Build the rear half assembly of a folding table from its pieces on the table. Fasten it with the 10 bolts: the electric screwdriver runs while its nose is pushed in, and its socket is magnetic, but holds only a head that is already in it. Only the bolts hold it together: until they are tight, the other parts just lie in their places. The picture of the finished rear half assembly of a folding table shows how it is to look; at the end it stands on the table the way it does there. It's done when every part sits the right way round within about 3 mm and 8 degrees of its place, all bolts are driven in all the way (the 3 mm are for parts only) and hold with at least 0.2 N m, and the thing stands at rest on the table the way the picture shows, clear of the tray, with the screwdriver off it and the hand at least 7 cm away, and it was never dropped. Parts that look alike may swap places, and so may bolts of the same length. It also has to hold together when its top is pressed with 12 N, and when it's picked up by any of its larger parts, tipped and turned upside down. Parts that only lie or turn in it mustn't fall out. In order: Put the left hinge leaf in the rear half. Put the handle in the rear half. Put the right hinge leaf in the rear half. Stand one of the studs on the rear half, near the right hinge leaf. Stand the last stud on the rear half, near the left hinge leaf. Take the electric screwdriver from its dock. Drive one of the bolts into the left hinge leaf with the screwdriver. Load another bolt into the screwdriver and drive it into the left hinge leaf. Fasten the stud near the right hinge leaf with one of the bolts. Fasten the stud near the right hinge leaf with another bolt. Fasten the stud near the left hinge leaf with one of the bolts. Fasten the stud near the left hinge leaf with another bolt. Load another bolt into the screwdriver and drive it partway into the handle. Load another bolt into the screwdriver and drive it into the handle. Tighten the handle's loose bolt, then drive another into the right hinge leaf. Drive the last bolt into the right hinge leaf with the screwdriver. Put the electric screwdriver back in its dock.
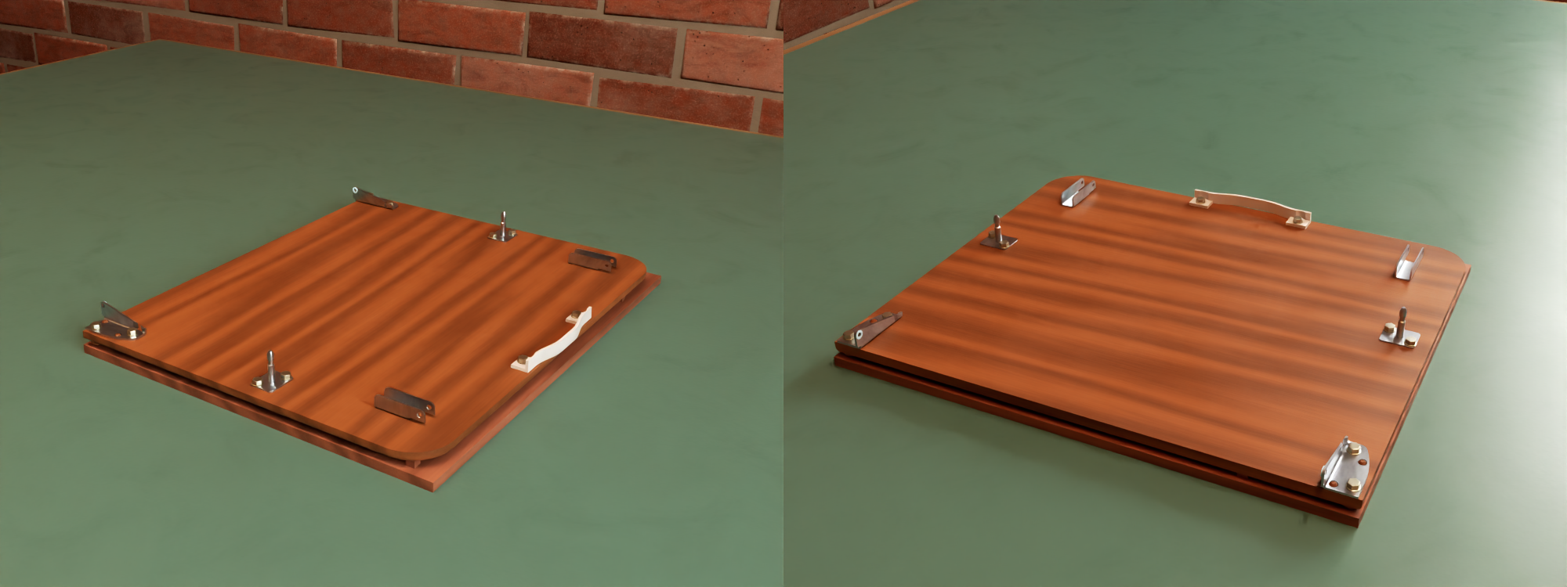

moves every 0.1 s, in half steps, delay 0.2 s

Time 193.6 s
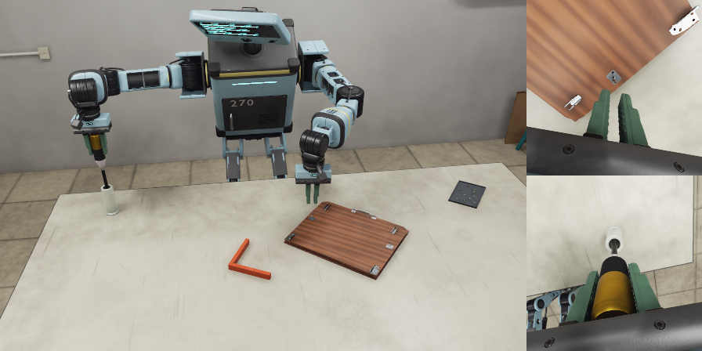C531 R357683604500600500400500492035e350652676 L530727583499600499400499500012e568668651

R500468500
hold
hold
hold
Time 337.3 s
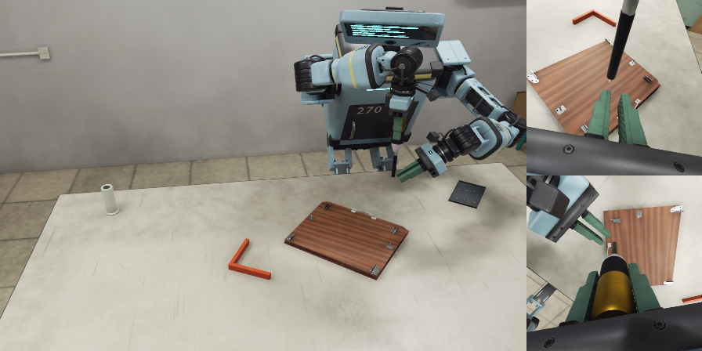C531 R589662564501600500457500410035e531631608 L598698571417555493494503600011e703684624

R498582432e535540485 L587550548479524457500
R499580432500500500500 L588552552481528456500
R502578437 L592552555483530455503
R501576446 L591552553483530455500e540472527
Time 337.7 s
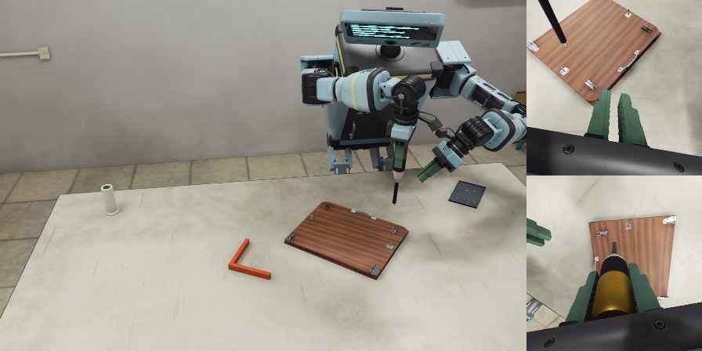C531 R589680550501600500456501410035e538640605 L618707580435576495512517598011e715680630

R498568460 L588556552487532454497
R497550480 L590552549489534455500
R498534494500502500500 L592552550494534455500
R500512500 L594548554496534456500
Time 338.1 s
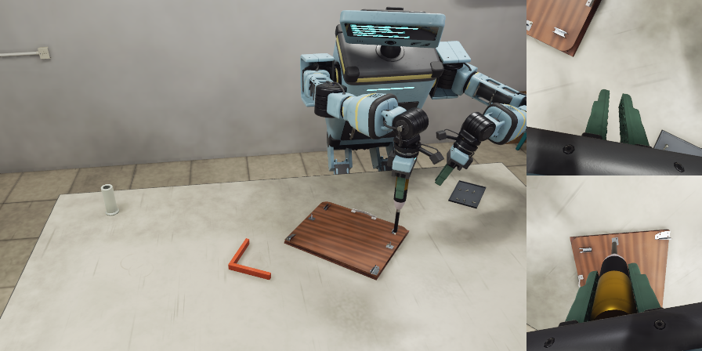C531 R589696540501600500456501410035e545649603 L637718591462593497541520589010e723675636

L586550551498534460500
L572558543500530466500
L552558529501520476500
L527550515501510487500
